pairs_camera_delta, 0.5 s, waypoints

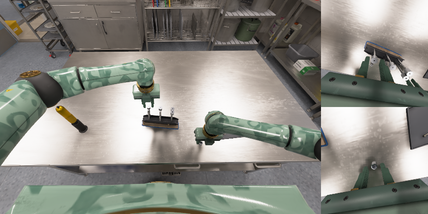R 214 178 651, 0 57 82, 100 0 0, 34. L -59 -10 618, 0 57 82, 100 -5 3, 28. Base. Head 0 55. Camera 1431, 0 -57 -82

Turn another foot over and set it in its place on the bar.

R: position x=+1 y=+7 z=+10 | L: position x=+7 y=-12 z=-33 rotation rx=+0.0 ry=+11.3 rz=-7.4 | base forward=+0 left=+0 turn_left=+0.0
